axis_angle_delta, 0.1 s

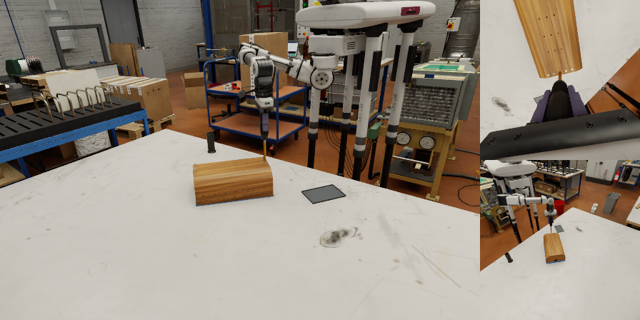R 649 95 269, 0 -1 -100, -41 -91 1, 31. Base. Camera 1323 1010 661, -47 -77 -42, -84 54 -5

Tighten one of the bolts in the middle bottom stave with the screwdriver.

position: -0.1 -0.1 0.0; rotation: 1.00 0.00 -0.10 0.2; gripper: 0.0
base: 0.0 0.0 0.0
